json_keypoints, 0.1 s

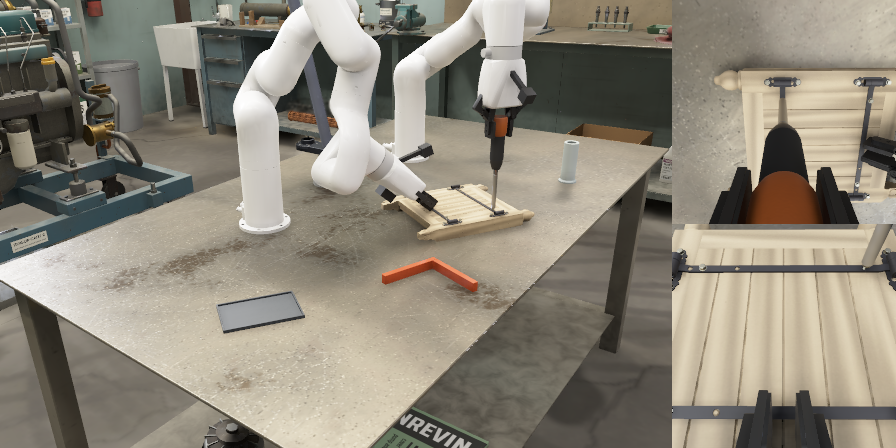R 374 -96 58, 38 65 -66, 86 -51 0, 14. L 511 -10 237, 2 -3 -100, -52 -86 1, 37. Camera 1088 -1303 596, -58 71 -39, 78 62 -3
{"right": {"points": [327.9, -174.0, 137.1, 359.5, -87.5, 58.2, 388.7, -104.9, 58.1]}, "left": {"points": [508.4, -6.8, 356.6, 495.9, -34.5, 237.0, 525.3, 14.3, 236.3]}}

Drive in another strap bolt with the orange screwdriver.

{"right": {"points": [327.7, -173.8, 133.2, 358.7, -88.0, 53.4, 388.1, -105.6, 53.2]}, "left": {"points": [507.1, -6.6, 355.6, 504.0, -18.5, 235.9, 514.4, -1.4, 235.6]}}
